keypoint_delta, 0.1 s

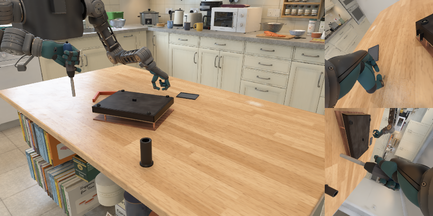R -286 212 914, 84 33 -42, 44 4 90, 0, tips 65 96 78, 21 32 75, 5 29 62, -11 30 64. L -11 484 1433, -3 100 -1, -100 -3 6, 2, tips 18 -34 107, 19 -59 107, 7 -44 74, -10 -41 66. Base. Camera 521, 0 38 92, 100 1 0

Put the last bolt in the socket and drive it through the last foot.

R500499500500501500500501500t499499502i500501495m500503496r500503496 L502499499494500505501500495t500500500i499500500m500500500r500500500 B500500500
